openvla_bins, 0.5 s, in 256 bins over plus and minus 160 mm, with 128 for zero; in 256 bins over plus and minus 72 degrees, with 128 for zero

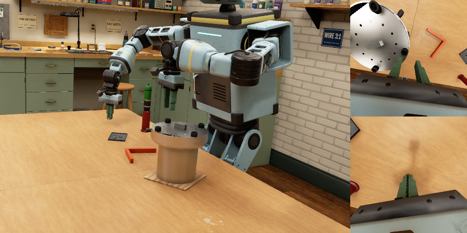R -338 1 2106, -8 97 24, -94 -16 30, 3. L -22 -40 1529, -8 97 23, -52 -24 82, 34. Base. Camera 572, 8 -97 -24

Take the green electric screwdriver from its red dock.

128 128 128 128 128 128 0 128 128 128 128 128 128 78 124 60 128
